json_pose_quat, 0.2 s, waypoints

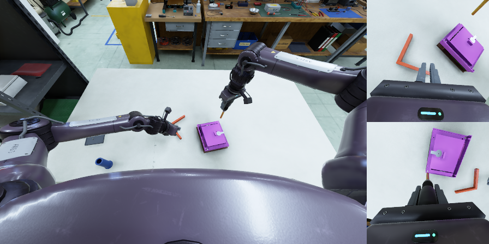R 533 -232 220, 3 2 -100, -46 89 0, 34. L 453 34 106, 35 -49 -80, -61 -76 20, 10. Base. Head 0 60. Camera 124 -1 755, 50 0 -87, 0 -100 0
{"right": {"position": [0.533, -0.232, 0.220], "rotation": [0.016, -0.238, 0.971, 0.005], "gripper": 0.034}, "left": {"position": [0.453, 0.034, 0.106], "rotation": [0.189, 0.905, -0.287, 0.253], "gripper": 0.010}, "base": [0.000, 0.000, 0.000], "head": [0.000, 1.048]}

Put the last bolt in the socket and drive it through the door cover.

{"right": {"position": [0.533, -0.231, 0.221], "gripper": 0.000}, "left": {"position": [0.450, 0.081, 0.102], "rotation": [0.182, 0.924, -0.250, 0.224]}, "head": [0.000, 1.049]}
